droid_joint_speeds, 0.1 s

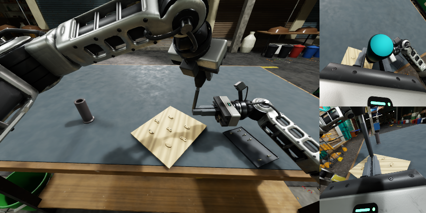R joints 35 42 -30 91 -49 68 -73, 461 -106 106, 0 100 -7, 100 0 0, 3. L joints 100 11 -73 101 -114 81 -125, 466 -101 240, 58 -41 -70, -57 -82 0, 35. Torso joints 249. Base. Camera 127 4 376, 79 4 -61, 5 -100 0

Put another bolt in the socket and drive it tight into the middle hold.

[0.00, 0.00, 0.00, 0.00, 0.00, 0.00, 0.00, 0.95, 0.00, 0.00, 0.00, 0.00, 0.00, 0.00, 0.00, 1.00, 0.000, 0.000, 0.000, 0.00]
